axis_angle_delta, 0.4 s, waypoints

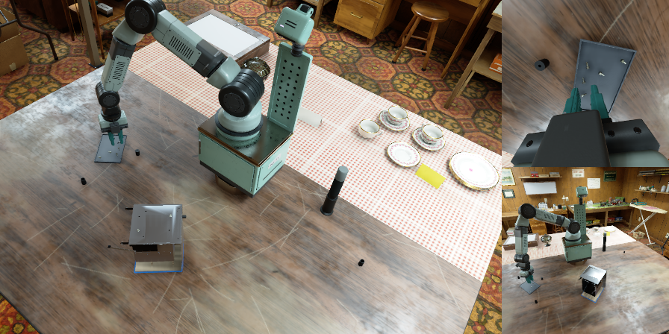R 201 -444 39, 0 0 -100, 86 -51 0, 22. Camera 862 542 1198, -58 -33 -75, -59 80 10

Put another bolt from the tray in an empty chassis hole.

position: 0.0 0.0 -0.3; rotation: -0.13 0.19 -0.97 0.2; gripper: 1.0
